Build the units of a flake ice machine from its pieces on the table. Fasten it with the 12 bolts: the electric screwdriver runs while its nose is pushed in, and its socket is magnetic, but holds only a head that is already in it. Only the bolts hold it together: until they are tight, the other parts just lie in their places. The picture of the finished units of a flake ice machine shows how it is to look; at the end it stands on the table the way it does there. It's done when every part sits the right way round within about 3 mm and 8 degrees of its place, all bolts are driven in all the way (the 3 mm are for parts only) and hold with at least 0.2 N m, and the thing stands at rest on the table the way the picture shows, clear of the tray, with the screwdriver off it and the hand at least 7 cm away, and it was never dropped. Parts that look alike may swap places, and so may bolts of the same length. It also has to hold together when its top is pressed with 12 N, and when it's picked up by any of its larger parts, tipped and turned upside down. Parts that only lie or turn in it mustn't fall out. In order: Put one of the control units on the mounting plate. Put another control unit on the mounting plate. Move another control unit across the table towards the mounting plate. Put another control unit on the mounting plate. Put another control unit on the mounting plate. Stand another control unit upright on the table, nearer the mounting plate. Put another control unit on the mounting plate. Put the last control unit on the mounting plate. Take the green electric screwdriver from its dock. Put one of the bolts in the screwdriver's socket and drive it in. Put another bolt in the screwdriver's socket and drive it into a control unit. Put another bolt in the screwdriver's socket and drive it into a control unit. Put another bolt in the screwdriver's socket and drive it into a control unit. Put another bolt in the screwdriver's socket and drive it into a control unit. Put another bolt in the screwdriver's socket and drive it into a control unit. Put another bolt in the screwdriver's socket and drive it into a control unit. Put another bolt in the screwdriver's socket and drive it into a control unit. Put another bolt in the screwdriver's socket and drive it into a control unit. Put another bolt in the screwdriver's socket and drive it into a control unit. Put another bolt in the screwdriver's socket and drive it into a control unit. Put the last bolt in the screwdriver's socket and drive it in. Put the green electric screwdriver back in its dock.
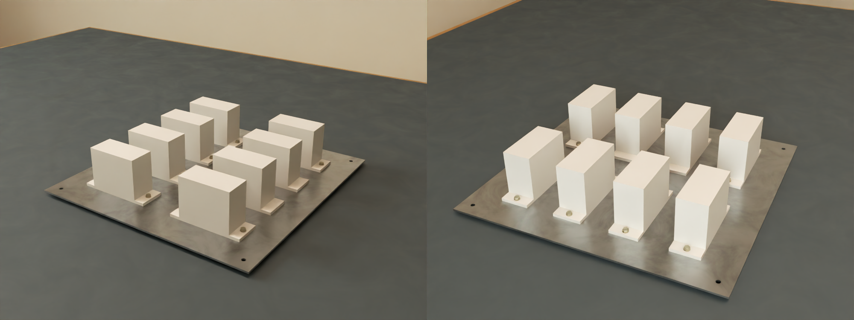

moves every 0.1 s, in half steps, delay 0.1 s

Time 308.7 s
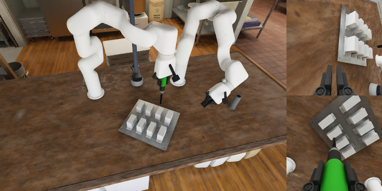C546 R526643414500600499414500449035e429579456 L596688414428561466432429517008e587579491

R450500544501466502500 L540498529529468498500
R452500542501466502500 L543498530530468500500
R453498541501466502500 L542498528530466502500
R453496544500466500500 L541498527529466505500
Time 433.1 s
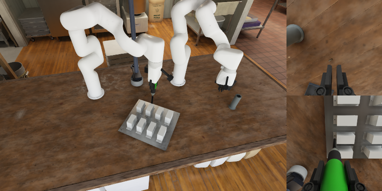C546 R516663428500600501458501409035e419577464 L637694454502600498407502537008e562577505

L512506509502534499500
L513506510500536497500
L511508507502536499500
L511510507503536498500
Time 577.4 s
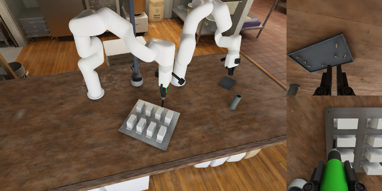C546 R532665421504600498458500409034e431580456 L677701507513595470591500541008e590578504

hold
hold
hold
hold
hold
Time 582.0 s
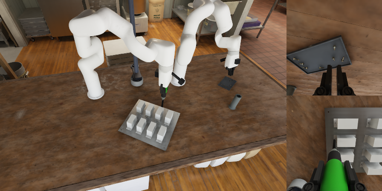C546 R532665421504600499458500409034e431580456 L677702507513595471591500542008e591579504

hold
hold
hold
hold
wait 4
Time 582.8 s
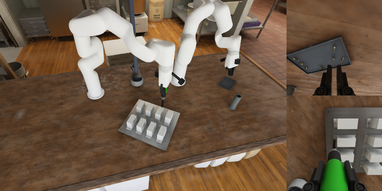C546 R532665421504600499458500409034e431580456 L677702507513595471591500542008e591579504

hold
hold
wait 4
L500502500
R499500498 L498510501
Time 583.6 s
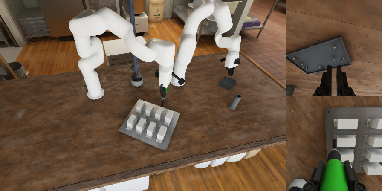C546 R532665421504600499458500409034e431580456 L677702507513595471591500542008e591579504

R498502497 L498520501
R498506497 L500528500
R499508498 L502530499500502500500
R499510498 L500530500
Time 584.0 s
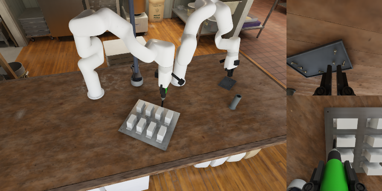C546 R531666421504600498457500409034e431580456 L677705507513595471591500542008e594580503

R499508498 L498526501
R499508498 L500520500e515506506
R500508500 L500514500
R500506500 L500508500
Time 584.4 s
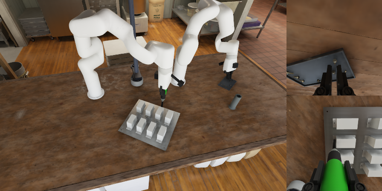C546 R531668421504600498458500409034e431580456 L677711507513595470591501541008e599581503

R500502500 L500504500
R497504500 L500504500
hold
R500504500
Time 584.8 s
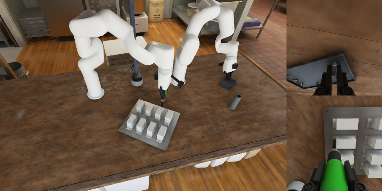C546 R531669421504600499458500409034e431580456 L677712507513595470591501541008e600582503

R503504500
R502504503
R501504507
R496504505
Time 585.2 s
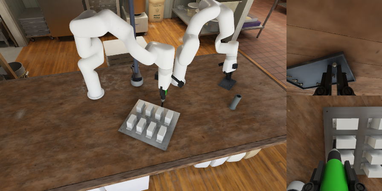C546 R531669421504600499457500410034e432580455 L677712507513595471591500541008e600582503

R497504502
hold
R500506500
hold
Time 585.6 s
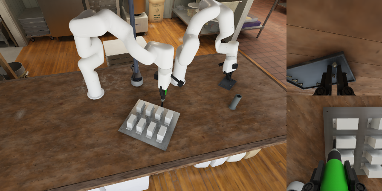C546 R531669421504600498457500409034e431580456 L677712507513595471591500541008e600582503

hold
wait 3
R498502501
R500496503
R501492502
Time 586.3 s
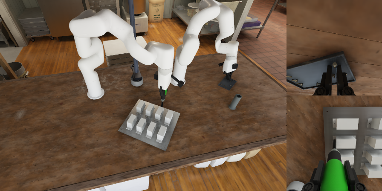C546 R531669421504600498457500409034e431580456 L677712507513595471591500541008e600582503

R500486500
R502486499
hold
R500498500
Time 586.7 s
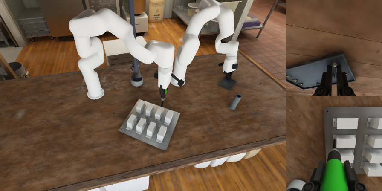C546 R531667421504600499457500409034e431580456 L677712507513595471591500541008e600582503

hold
hold
hold
hold
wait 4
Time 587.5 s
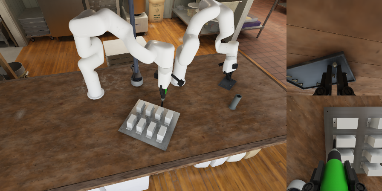C546 R531667421504600499457500409034e431580456 L677712507513595471591500541008e600582503

hold
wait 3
R500500500
R500504500
R500506500
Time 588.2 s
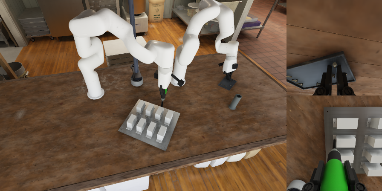C546 R531668421504600498458500409034e431580456 L677712507513595471591500541008e600582503

R500506500
R500504500
R500506500
R499502498
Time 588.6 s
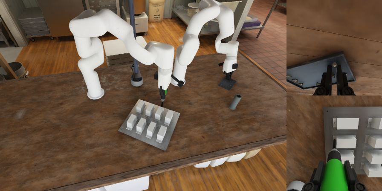C546 R531669421504600498458500409034e431580456 L677712507513595471591500541008e600582503

R498502497
R500500497
R504498499
R504498502
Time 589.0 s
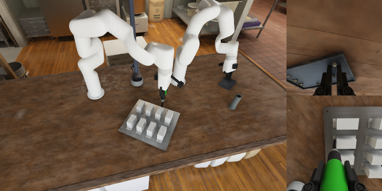C546 R531670421504600499457501410034e431580455 L677712507513595471591500541008e600582503

R501498504
R496498505
R494498502
R497500500
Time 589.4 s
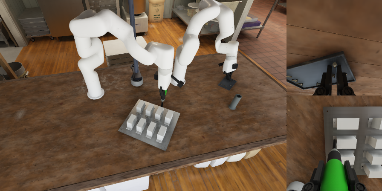C546 R531670421504600498458500409034e431580456 L677712507513595471591500541008e600582503

R500502497
hold
R502498499
hold
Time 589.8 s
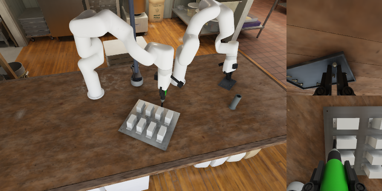C546 R531670421504600499458501409034e431580456 L677712507513595471591500541008e600582503

hold
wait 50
R500500500 L500502500500500500492
R500502500 L502502499
R500504500
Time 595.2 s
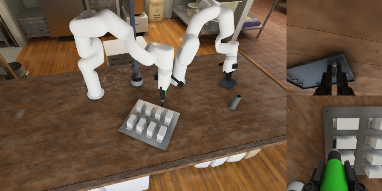C546 R531670421504600499458500409034e431580455 L677712507513595471591500541007e600582503

R502504503
R502502503
R500502503
R496504501 L500502500
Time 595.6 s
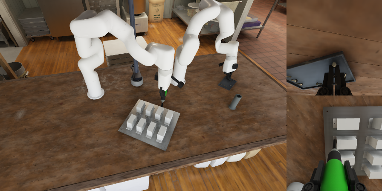C546 R531671421504600498457500410034e432580455 L677713507513595471591500541002e600582503

R496504498
R499504496
R503504498
R506506501
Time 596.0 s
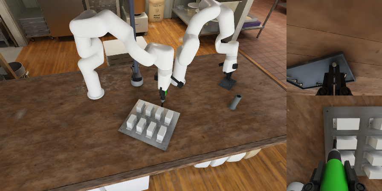C546 R531671421504600499458501409034e431580455 L677713507513595471591500541002e600582503

hold
R501504502
hold
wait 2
L500494500
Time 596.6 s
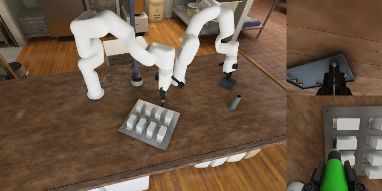C546 R532671421503600498457500410034e432580455 L677713507513595471591500541002e600582503

R498508501 L497472500499502498500
R497510500 L488454491499512496500
R497512500 L469458473499536493500
L448472452500558490500
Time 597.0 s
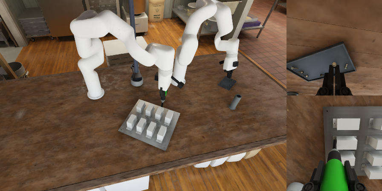C546 R531671421504600498458500409034e432580455 L675706506513594469594499535002e595580504

R498512501 L438484439497570487500
L436494433495574486500
L435500432493574488500
R497510500 L433498433492576483500
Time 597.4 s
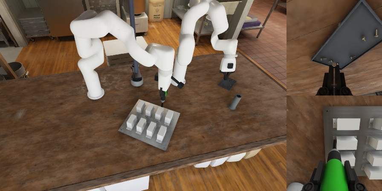C546 R531672421504600498458500409034e432580455 L662703492504593462598489483002e583577504

L432498439491574485500
L433498440489572483500
L434498437487572483500
R499512498 L432498439487572483500
